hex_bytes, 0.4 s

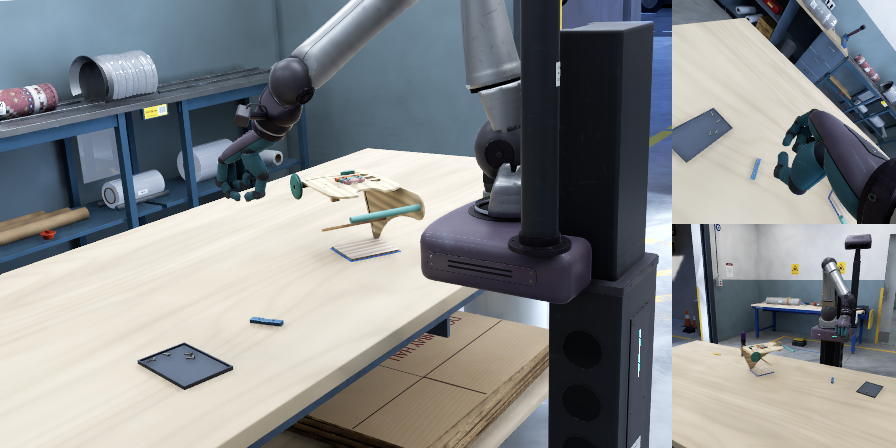R -183 372 1425, 0 100 0, -84 0 54, 2, tips 17 34 106, 18 59 108, 6 43 74, -9 40 66, -21 39 60. Base. Camera 622, -2 28 96, 100 6 0

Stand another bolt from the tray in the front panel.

A9E86A7FE80A80678DFAB800800800800800800800800800800800800800800800800800800
